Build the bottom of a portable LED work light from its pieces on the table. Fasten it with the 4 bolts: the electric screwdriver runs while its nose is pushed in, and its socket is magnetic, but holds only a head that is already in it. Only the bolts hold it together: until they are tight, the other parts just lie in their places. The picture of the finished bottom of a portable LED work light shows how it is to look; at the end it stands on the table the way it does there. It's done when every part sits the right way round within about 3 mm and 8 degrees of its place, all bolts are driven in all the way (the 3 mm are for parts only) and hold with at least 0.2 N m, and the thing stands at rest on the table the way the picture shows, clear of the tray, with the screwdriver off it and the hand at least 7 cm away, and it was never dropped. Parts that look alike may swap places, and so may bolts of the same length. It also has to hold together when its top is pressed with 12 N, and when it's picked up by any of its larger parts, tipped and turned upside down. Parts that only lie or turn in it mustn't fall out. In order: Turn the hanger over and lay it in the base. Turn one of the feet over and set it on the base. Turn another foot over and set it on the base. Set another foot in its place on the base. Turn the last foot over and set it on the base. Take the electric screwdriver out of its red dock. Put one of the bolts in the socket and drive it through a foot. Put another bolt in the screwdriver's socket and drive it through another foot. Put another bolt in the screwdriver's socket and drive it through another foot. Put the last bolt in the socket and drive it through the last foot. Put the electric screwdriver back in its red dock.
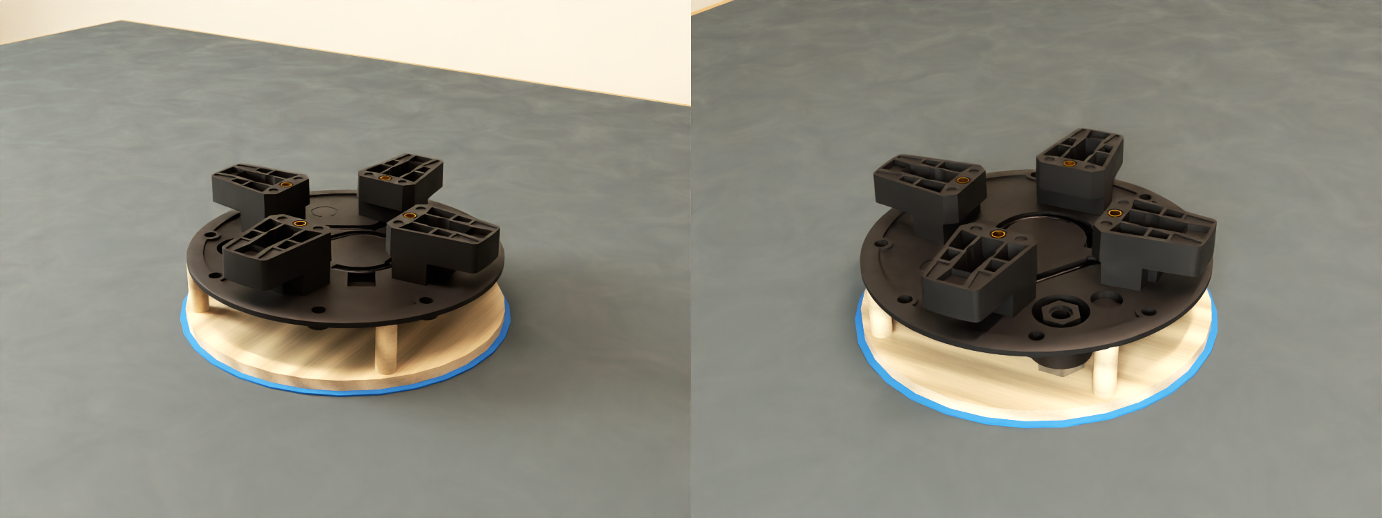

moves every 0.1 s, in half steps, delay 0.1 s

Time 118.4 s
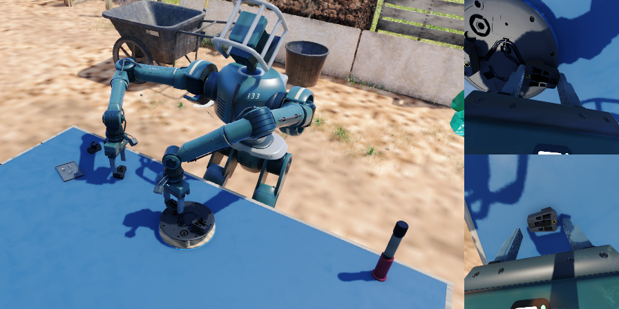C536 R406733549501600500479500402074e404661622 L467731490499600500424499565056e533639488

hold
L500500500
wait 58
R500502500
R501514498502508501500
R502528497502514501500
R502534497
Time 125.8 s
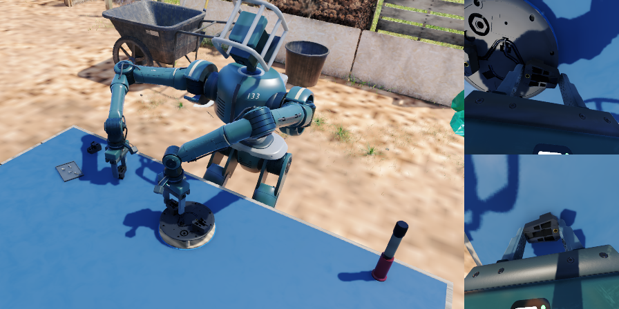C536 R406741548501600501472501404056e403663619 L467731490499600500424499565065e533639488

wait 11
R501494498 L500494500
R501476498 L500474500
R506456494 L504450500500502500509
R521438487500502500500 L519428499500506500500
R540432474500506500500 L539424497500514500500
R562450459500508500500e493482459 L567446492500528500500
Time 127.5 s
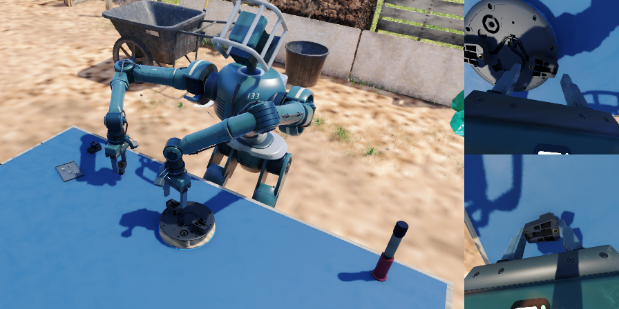C536 R408732547501600500472501404056e403661620 L469721490499600500426499567074e537633488

R577472449500512500500 L590472487501536498500
R581484447500512500500 L601486484501538498500
R581490447500512500500 L606494487500540500500
R582490445500512500500e503490414 L605496488500542500500
R584488442498512499500 L605496488501542498500
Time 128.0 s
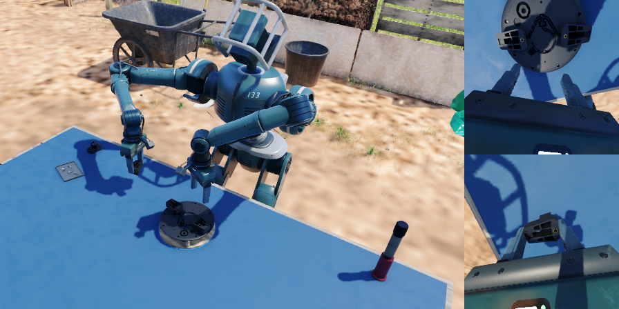C536 R428724534500600501462501408056e402658603 L493713487499600500451499587074e560623481

R582488441498512499500 L605496488501540498500e608512488
R582492445500512500500e522492409 L604494487499540497500e619530489
R581490442500512500500 L604494487499540497500
R581488442498512499500 L604494487500540500500e623544503
R582486445498512499500 L604496487500540500500
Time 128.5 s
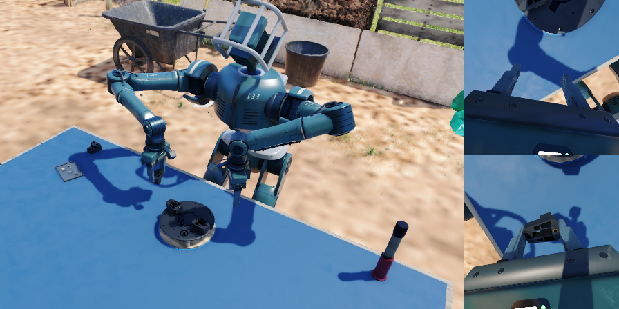C536 R451721518500600500451500413056e407656578 L522711484499600500488500599074e591627478

R583484446500512500500 L606498487501540498500e623560526
R583486446500512500500 L605494486499540497500
R584486444498512499500 L596494485499536497500e602562546
R585486443498512499500 L576496488501528498500
R583496443500512500500e570494429 L553500491501518498500
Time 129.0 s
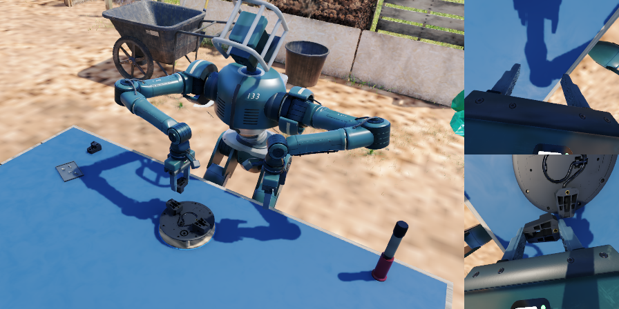C536 R474717502500600500441500419056e420654554 L550710480499600499526501597074e624643487

R574518450500510500500 L525500493501508498500
R557540464498508499500 L505500498
R529548482 L500500500
R506540494498502499500
R498522499
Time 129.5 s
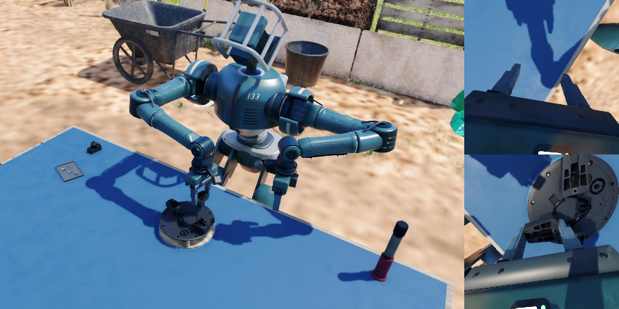C536 R491723491500600500435501424056e435657540 L557710479500600501534500594074e631647491

hold
hold
R499500502
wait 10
R500502500
R503508499502500497500
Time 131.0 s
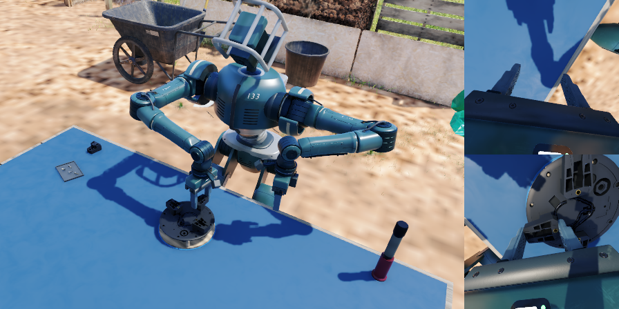C536 R491726491501600500434500424056e435659540 L557709479500600501534500594074e631647491

R503514499503500490500
R503518499504500489500
R502518501504502489500
R502514501
R500510500501500498500
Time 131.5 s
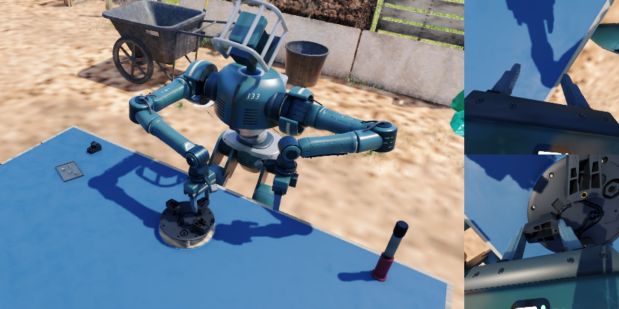C536 R491730491509600503434508425056e434663541 L557709479500600501534500594074e631647491

R497508501
R496504502
R494504503
R493504505
R495504502503500502500
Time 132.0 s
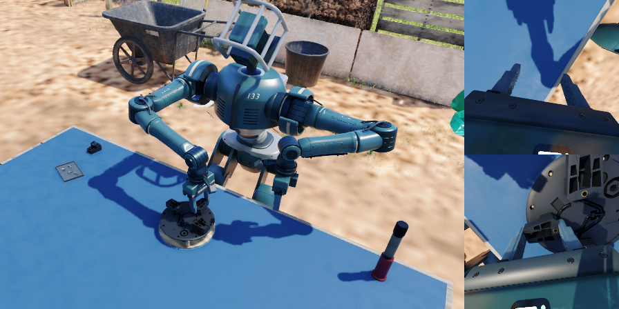C536 R491730492509600503434508425056e433663542 L557709479500600500534500594074e631647491

R496506500506500506500
R497506498506500506500
R498504496502500504500
R498504496497500505500
R498506496493500508500
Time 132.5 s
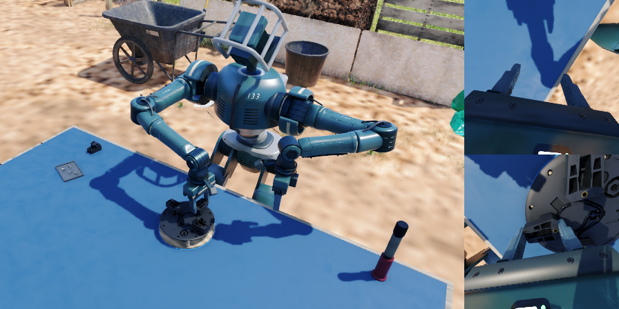C536 R491731491506600506434509425056e435663540 L557709479500600500534500594074e631647491

R498506496493500508500
R499506497494500506500
R499506497495500504500
R498504499
hold
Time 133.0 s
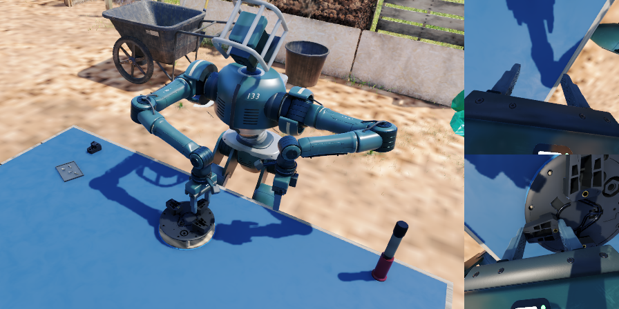C536 R491731492501600501434502425056e436662540 L557709479500600500534500594074e631647491

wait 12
R498502499
R498500499500500500514
R498500499500500500509
hold
hold
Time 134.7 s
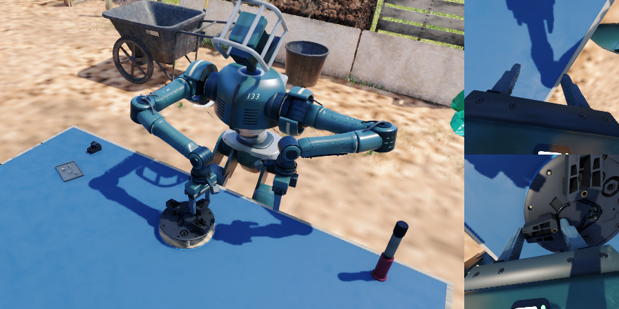C536 R491731491501600501434502425065e435662540 L557709479500600501534500594074e631647491

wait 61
R500492500
R503474499
R498450503500502500494
R488430514500504500500
R468432528500510500500
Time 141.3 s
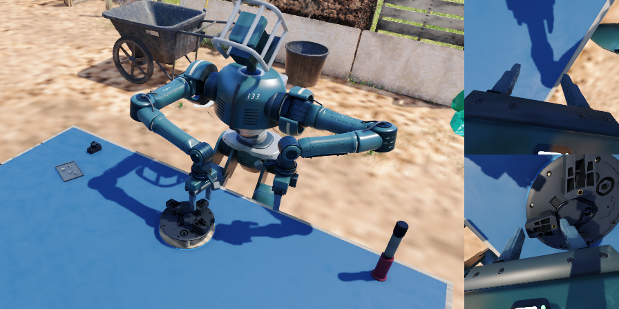C536 R491725492501600501434502425063e435659541 L557709479500600501534500594074e631647491

R443458548502520501500
R426484562502526501500
R421500566500526500500
R421508566500526500500
R425508563502526501500e446496580
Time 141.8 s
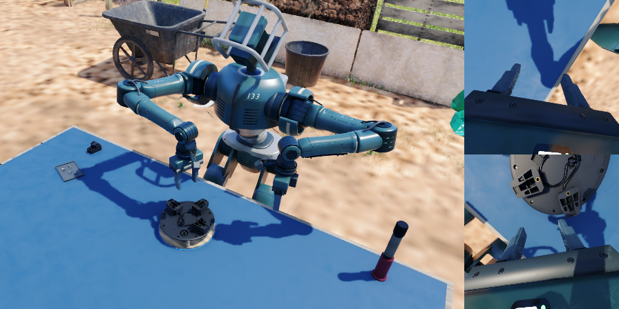C536 R475715505501600501421501439059e420653555 L557709479500600501534500594074e631647491

R426508562502528501500
R425508563502528501500
R424510565502526501500
R424510565500526500500
R423508562500526500500e473504600
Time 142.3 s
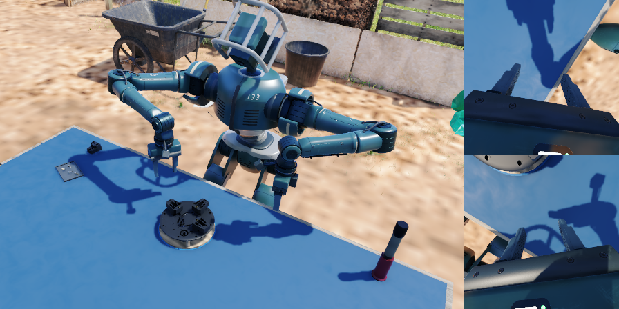C536 R454718522501600501408501461059e406654579 L557709479500600500534500594074e631648491

R423508562502526501500 Le499500497
R423510562502528501500
R422510564502528501500
R421506563499526502500
R421508563499526502500
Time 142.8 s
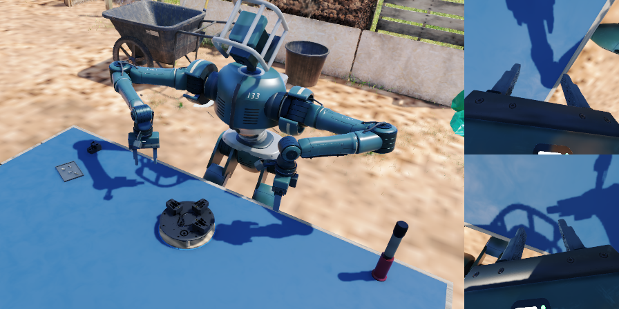C536 R433720540501600500401501486059e402657608 L557710479500600501534500594074e631648491

R422508564502526501500
R421508566502526501500
R420508565500526500500
R422510561500528500500
R423510560502528501500
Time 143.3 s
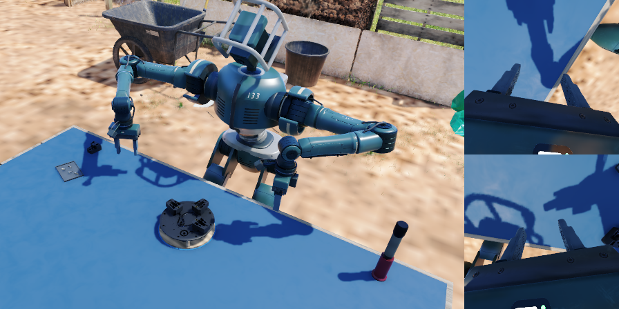C536 R411722558501600500401501511059e407660632 L557709479500600501534500594074e631648491

R422508561501526503500
R421506566499526502500
R420506568500526500500e523510541
R420506568500526500500
R421506566502528501500
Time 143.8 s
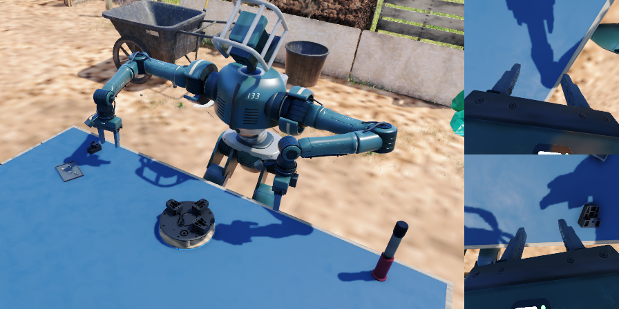C536 R389725575501600499407501536059e414661646 L557710479500600500534500594074e631648491

R425510563502526501500
R427518560499526502500
R441526547499520502500
R468536528502510501500
R490534510502504501500
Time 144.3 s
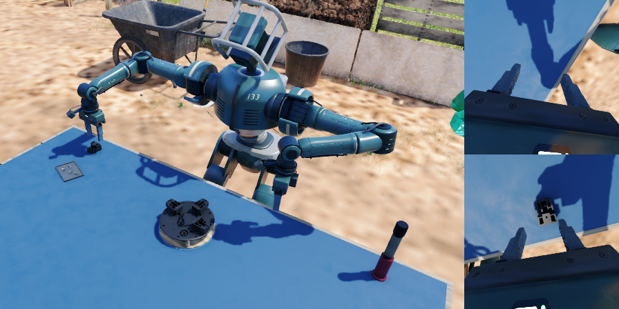C536 R369729592501600499418501557059e416661649 L557709479500600500534500594074e631649491

R497518501
hold
hold
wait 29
R500502500
R503514499500496500500
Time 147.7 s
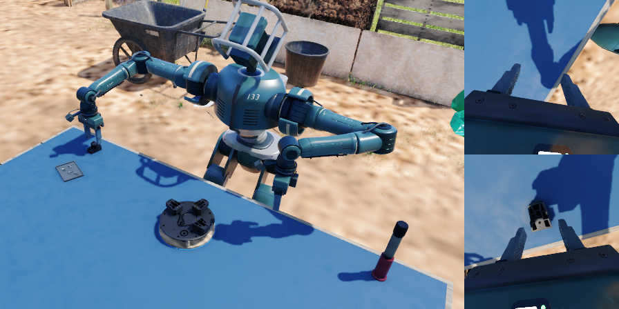C536 R368733593500600500419500559059e416661649 L557709479500600501534500594074e631649491

R504530500500492500500
R504536500
R500534500
R500522500
R500508500
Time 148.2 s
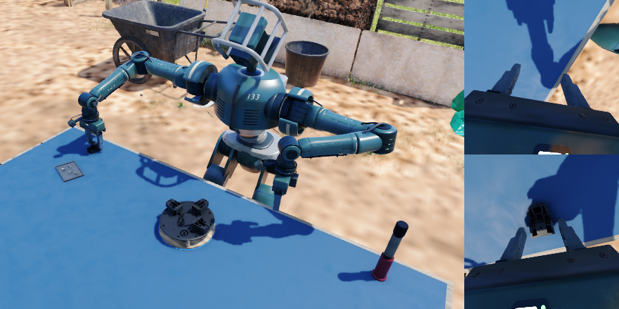C536 R368740593500600500417500556059e415662647 L557709479500600501534500594074e631649491

hold
R500500500500498500473
hold
hold
hold
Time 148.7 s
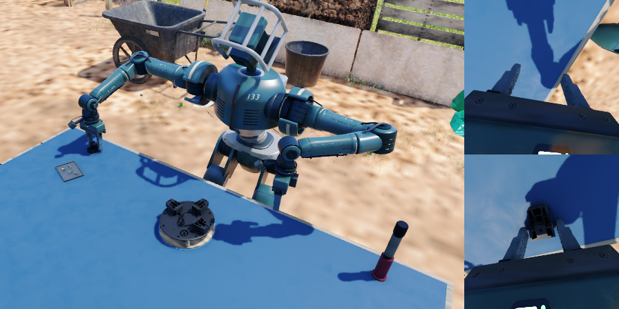C536 R369741593500600500417500555047e415662647 L557709479500600501534500594074e631649491

hold
hold
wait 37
R500488500 L496500500501502503500
R502468501 L490498501503502506500
R511444493498500496500 L482496504507500513500
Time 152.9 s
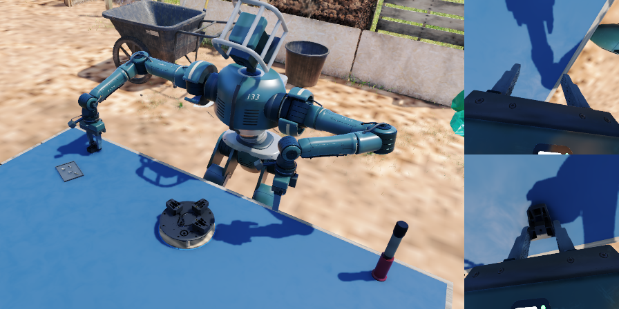C536 R369739593500600500417500555041e415662647 L556709479498600501534500594074e631649491

R526424478493500492500 L474494506509502517500
R548430460491500483500 L466494508512504523500
R570452445487500474500 L458494509515504527500
R583470434485498471500 L457492508515502529500
R585478431482498471500 L456492509517504530500
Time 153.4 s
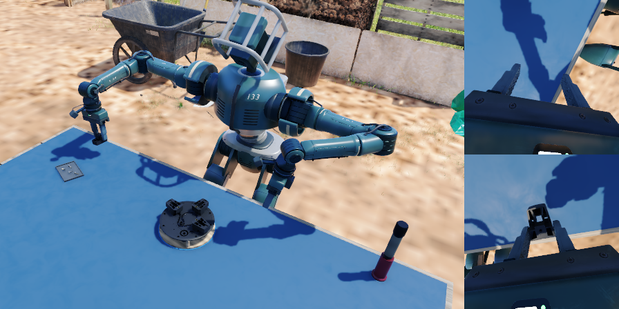C536 R381723583514599491418517554041e416661649 L547708481479597512537496593074e632650491

R584480433483500470500 L454490508517504530500
R582480432483500470500 L454490508515504531500
R582478432481498469500 L454488508515502531500
R583476430480498470500 L454488508515502531500
R583476430482500471500 L454488508515504531500
